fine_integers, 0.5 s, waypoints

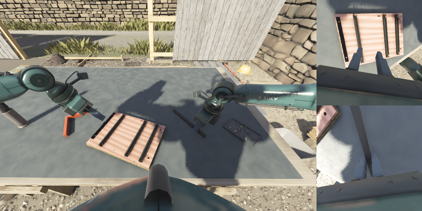R 438 -175 66, 2 21 -98, 70 -70 -14, 13. L 429 236 158, 17 -41 -90, -64 -74 21, 34. Base. Head 0 43. Camera 112 0 507, 73 0 -68, 0 -100 0
43755,-17509,6551,-27313,-11157,-1441,1334,42906,23619,15795,26173,-9058,4325,3420,0,0,0,17,7493

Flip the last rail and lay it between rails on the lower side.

46694,-10331,8661,-20960,-12257,-5952,35,47577,15710,16938,19407,-11769,8325,3420,2,4,2,-5,7493
